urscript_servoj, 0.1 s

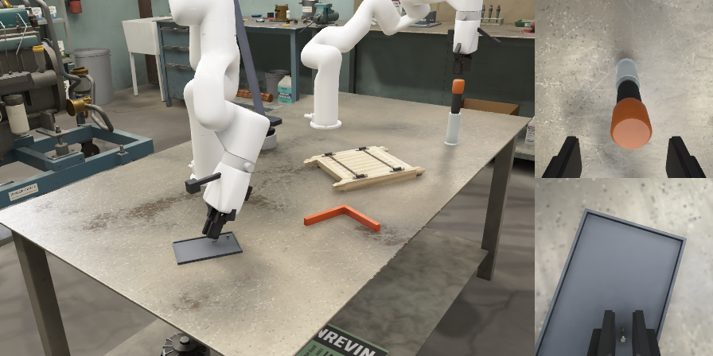R joints 4 8 -40 148 -55 27 121, 343 -604 43, -14 -46 -88, -96 28 0, 12. L joints 106 -58 -75 100 -56 97 -149, 556 384 271, 0 0 -100, -2 -100 0, 62. Camera 1088 -1303 596, -58 71 -39, 78 62 -3
servoj([0.0657, 0.1401, -0.6988, 2.5832, -0.9641, 0.4691, 2.1187]) # right
rq_move(220) # right
servoj([1.8426, -1.0172, -1.3116, 1.7519, -0.9732, 1.6903, -2.5949]) # left
rq_move(78) # left

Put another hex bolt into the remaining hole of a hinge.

servoj([0.1867, 0.1825, -0.6835, 2.5709, -1.1688, 0.6332, 2.4235]) # right
rq_move(197) # right
